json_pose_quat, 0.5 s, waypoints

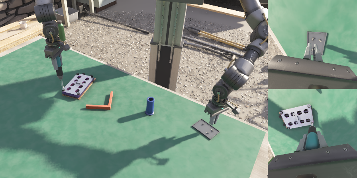R 432 -501 202, 0 -1 -100, 100 -4 0, 33. L 481 321 60, 0 0 -100, 70 -71 0, 8. Base. Camera 1385 147 926, -76 -19 -63, -25 97 2
{"right": {"position": [0.432, -0.501, 0.202], "rotation": [0.001, 0.721, 0.693, -0.004], "gripper": 0.033}, "left": {"position": [0.481, 0.321, 0.060], "rotation": [0.002, -0.925, -0.381, 0.001], "gripper": 0.008}, "base": [0.000, 0.000, 0.000]}

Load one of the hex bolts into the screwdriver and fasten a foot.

{"right": {"position": [0.431, -0.501, 0.197], "rotation": [0.000, 0.721, 0.693, -0.002], "gripper": 0.000}, "left": {"position": [0.482, 0.321, 0.060], "gripper": 0.009}}
